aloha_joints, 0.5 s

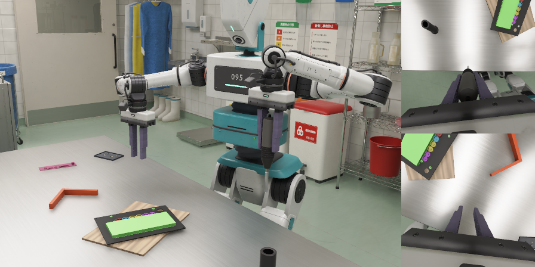R joints 70 57 -68 117 83 -100 56, 405 -253 897, 0 0 -100, 2 -100 0, 34. L joints 100 59 -78 113 103 -107 50, 395 267 1029, -1 0 -100, -13 -99 0, 38. Torso joints 338. Base. Camera 1487 824 1400, -78 -57 -27, -60 80 1
[1.743, 1.026, -1.359, 1.978, 1.804, -1.866, 0.872, 0.30, 1.227, 0.990, -1.180, 2.039, 1.440, -1.744, 0.985, 0.26, 0.338, 0.000, 0.000, 0.000]

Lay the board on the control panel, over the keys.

[1.743, 1.006, -1.355, 1.969, 1.801, -1.860, 0.870, 0.22, 1.217, 1.025, -1.170, 2.052, 1.453, -1.734, 0.978, 0.26, 0.338, 0.000, 0.000, 0.000]
